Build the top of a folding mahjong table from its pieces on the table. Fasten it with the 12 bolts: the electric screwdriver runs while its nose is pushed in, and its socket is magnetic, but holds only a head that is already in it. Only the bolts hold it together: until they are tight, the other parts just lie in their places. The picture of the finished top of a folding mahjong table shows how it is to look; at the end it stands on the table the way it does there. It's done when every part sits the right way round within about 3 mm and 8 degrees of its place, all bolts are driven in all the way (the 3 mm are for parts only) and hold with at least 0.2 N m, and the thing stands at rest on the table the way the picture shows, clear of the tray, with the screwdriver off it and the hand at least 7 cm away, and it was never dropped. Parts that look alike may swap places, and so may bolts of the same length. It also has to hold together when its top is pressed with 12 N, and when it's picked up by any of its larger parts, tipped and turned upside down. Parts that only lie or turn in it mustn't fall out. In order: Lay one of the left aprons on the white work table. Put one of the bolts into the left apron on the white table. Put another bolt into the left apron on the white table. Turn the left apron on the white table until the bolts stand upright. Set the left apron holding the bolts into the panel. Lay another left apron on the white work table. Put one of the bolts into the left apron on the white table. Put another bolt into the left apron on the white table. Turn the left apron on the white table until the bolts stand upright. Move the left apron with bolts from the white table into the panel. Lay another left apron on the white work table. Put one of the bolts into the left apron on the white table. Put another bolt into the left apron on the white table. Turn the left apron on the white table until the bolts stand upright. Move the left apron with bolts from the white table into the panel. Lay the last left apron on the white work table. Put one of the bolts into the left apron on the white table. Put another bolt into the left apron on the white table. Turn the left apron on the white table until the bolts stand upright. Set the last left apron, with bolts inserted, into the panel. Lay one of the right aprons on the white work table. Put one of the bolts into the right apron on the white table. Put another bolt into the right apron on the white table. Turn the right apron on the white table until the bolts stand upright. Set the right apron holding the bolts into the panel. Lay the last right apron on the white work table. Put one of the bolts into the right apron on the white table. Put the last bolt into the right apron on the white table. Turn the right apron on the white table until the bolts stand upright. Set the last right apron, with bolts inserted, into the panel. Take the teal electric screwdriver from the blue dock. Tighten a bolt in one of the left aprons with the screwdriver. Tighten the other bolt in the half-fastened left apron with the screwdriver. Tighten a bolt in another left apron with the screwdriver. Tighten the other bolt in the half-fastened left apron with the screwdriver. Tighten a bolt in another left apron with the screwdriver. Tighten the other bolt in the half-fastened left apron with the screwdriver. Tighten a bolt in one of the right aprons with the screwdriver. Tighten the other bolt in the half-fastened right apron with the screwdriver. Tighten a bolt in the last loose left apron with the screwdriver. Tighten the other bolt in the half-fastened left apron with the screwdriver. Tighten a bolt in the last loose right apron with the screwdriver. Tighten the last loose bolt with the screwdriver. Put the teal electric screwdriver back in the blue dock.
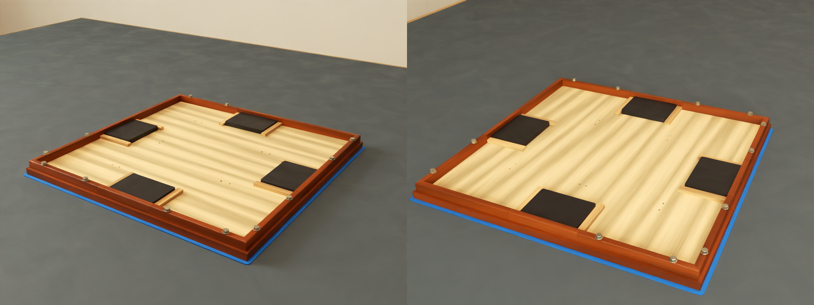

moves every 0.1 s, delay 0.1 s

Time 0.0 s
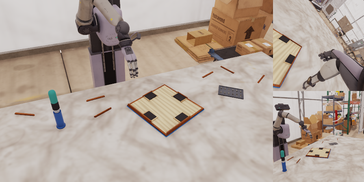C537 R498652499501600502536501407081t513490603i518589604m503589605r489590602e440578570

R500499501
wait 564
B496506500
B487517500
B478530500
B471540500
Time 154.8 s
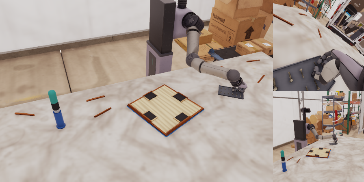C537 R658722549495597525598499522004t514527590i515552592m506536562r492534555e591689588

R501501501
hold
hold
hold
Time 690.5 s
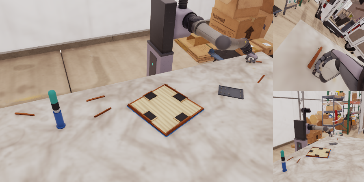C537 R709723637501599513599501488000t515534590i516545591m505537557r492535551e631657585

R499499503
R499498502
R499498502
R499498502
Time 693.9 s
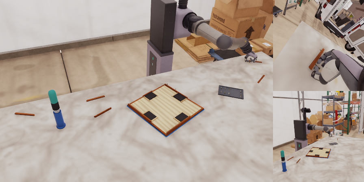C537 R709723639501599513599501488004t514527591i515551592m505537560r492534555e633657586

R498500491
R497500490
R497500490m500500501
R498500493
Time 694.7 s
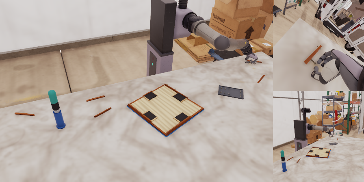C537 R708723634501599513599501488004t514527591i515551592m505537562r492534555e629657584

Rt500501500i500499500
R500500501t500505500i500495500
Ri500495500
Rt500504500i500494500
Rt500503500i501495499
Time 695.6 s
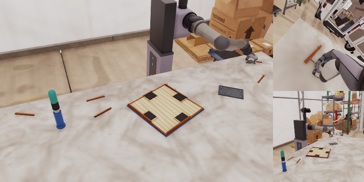C537 R708723634501599513599501488000t514534591i516544592m505537562r492534555e629657584

R501499503t501503498m500500497r500500497
R501499505
R501499506m500500497r500500498
R501499507r500500498
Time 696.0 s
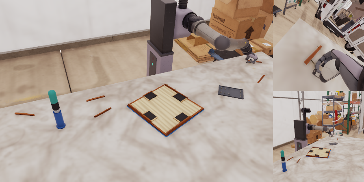C537 R709723635501599513599501488000t514534590i516543591m505537559r492534553e630657584

R501499507m500500497
R501499507r500501498
R501500507
hold
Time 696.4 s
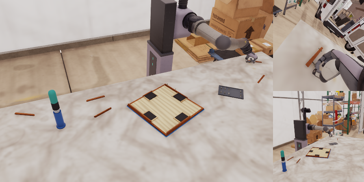C537 R709723637501599513599501488000t515534590i516543591m505537556r492534551e632657585

R500500504
hold
R499499501
R499499499
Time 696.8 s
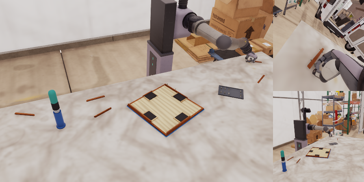C537 R709723638501599513599501488000t515534590i516543591m505537556r492535550e633657586

R499499498
hold
hold
hold
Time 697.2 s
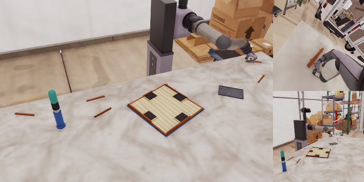C537 R709723638501599513599501488000t515534590i516543591m505537556r492535550e632657585

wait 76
R500496501
R500489501
R502484501500494500500t500502499i500498499
R504483501499484500500t500497500i499504500m500500502r500499502
R507488502498472500500t500491501i499511500m500500504r500499504
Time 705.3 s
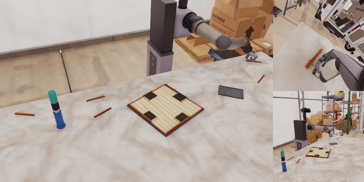C537 R709720638500599513600501492000t514534590i516543591m505537556r492535550e631656585

R510493503497462500500t500490500i498512500r500499505
R512497503496457499500i499509500m500501503
R513498503496455498500m500500502r500500502
R513499504496454497500m500500503
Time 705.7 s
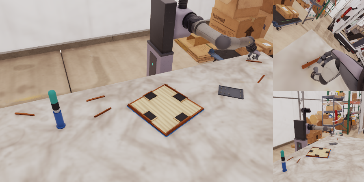C537 R713718638496600509594501535010t514524590i515555591m505537560r492534555e633656586

R512499504497454497500m500499502
R512499505498454497500
R512498505499454497500
R511498505499458496500
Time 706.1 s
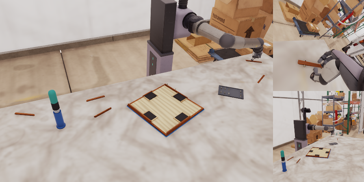C537 R717717639495600503567500574010t514523590i515556591m505536563r492534555e639655589

R509499504499464497500
R505500503499474497500e519504515
R503501502499484499500
R501501501499492499500
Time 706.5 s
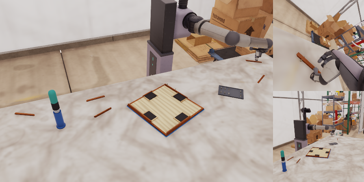C537 R721717641498600502528499596010t514523590i515556591m505536563r492534555e648655596

hold
hold
hold
hold
hold
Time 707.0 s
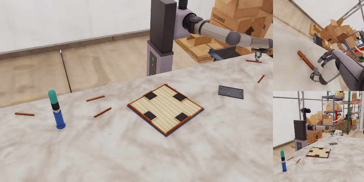C537 R721718641499600501521499598010t514523590i515556591m505536563r492534555e649655597

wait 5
R497502501
R493507501
R492512501500501500500
R493514500
R496512501
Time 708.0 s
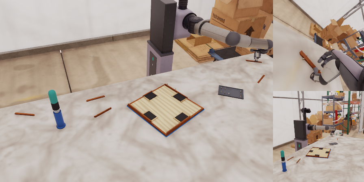C537 R719720641499600501522499598010t514523590i515556591m505536563r492534555e648656596

R498508501
R499504501
hold
R500500500
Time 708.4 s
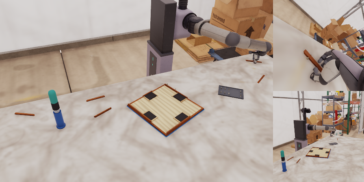C537 R719723641499600501522499597010t514523590i515556591m505536563r492534555e649657597

hold
hold
R499499501
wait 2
R499500501
R500501501
R499502501
R499503500
R499503500
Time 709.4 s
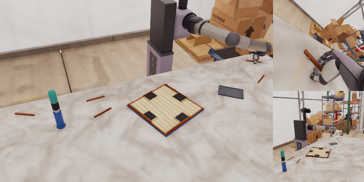C537 R719724641499600501523499597010t514523590i515556591m505536563r492534555e649657597

hold
Ri500500501
hold
Rt500499501
hold
Ri499500502
hold
Ri499501502
hold
Rt500504500i500497501
R499502500t500503499i500498499m500500499
Rt501505498i501495498m500500498r500500498
Rt501506498i501494498m500500497
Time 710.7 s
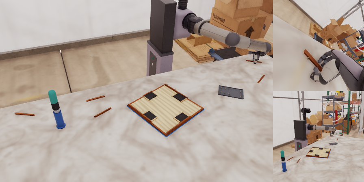C537 R719724641499600501523499597007t514525590i515554591m506536562r492534555e649657597

Rm500500497r500500497
R499501501m500500497
Rt500503499i500497499m500500497r500500498
R500502500t500503499r500500498
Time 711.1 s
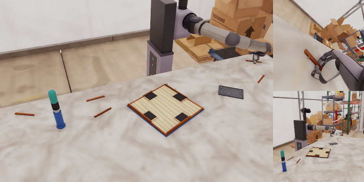C537 R719724641499600501523499597001t515530589i515549590m506536559r492534552e649657597

Ri500496499m500500497r500500498
Rt500504499r500500498
Rm500500498r500500498
R499502500m500501498r500501498
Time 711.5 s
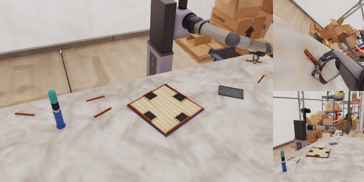C537 R719724641499600501522499597000t515530589i515549590m506536555r492534550e649657597

Ri501496499
Rr500501499
Rm500501499r500501499
hold
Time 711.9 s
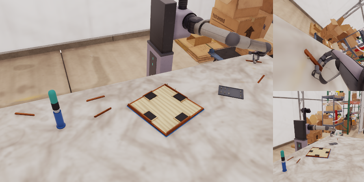C537 R719724641499600501523499597000t515530589i516549590m506537553r492535548e649657597

Ri500495499
Rr500501499
Re506483506
hold
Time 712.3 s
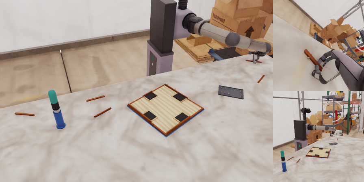C537 R719724641499600501523499597001t515530589i515548590m506538553r492536547e649656597

R500501500t501505499
R500500500
R500496500t501505498
R499492500
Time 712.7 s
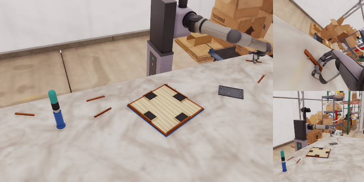C537 R719724641499600501522499597001t515530590i515548591m506538553r492536547e650652598

R499489501500497500500t500506498i501494498
R498489503500494500500i501494497
R497492505500488500500
R496496507500482500500t501505498
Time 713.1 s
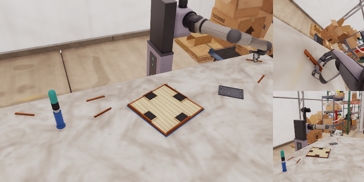C537 R719721641499600501520499598000t515531590i515548591m506538553r492536547e650652598

R496498507500479500500
R495499508500477500500
R495499508500477500500
R495500508500477500500
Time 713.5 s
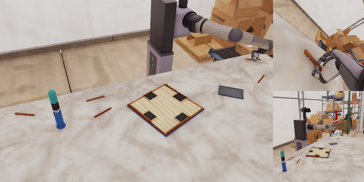C537 R717720644499600501493499600000t515531590i515548591m506538553r492536547e655652603

R495500508500477500500
R495499508500478500500
R494499508500478500500
R494499508500478500500
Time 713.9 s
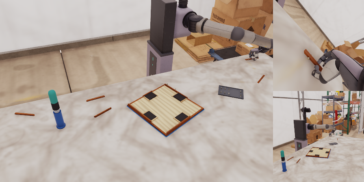C537 R716721646499600501470499595000t515531590i515548591m506538553r492536547e658652607

R494499508499477500500
R494499509499477500500
R494499509499477500500
R494499508500477500500
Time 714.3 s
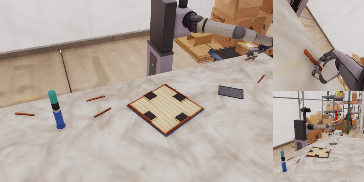C537 R714721649499600501445499584000t515531590i515548591m506538553r492536547e662652613

R494499508500477500500
R494499508500477500500
R494499508500477500500
R494499508500478500500
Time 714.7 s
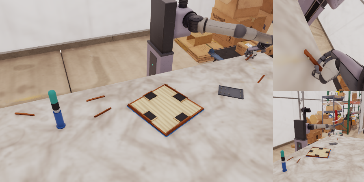C537 R712721651499600501424499565000t515531590i515548591m506538553r492536547e665652619

R494499507500478500500
R495499508499478500500e505503513
R495499508499477500500
R496499508500477500500
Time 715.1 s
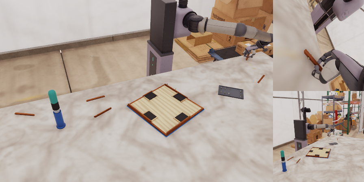C537 R710721654499600501409499542000t515531590i515548591m506538553r492536547e667653624

R496498508500477500500
R496499507500477500500
R496499508500477500500
R496499508500478500500
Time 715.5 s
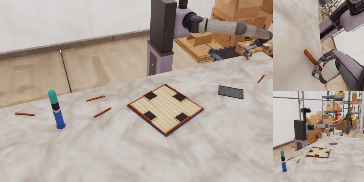C537 R709721656499600501401499516000t515531590i515548591m506538553r492536547e668653628

R496501507500481500500
R497503505499485500500
R498505503
R498505501500496500500
